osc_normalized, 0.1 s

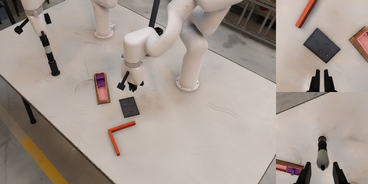R 495 -256 238, -1 0 -100, -34 -94 0, 44. L 355 205 124, 0 0 -100, 17 -98 0, 8. Camera 933 750 1001, -49 -43 -76, -67 74 1

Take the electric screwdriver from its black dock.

[-0.002, -0.002, -0.079, 0.000, 0.000, 0.000, 0.02, 0.000, 0.000, 0.000, 0.000, 0.000, 0.000, 0.80]
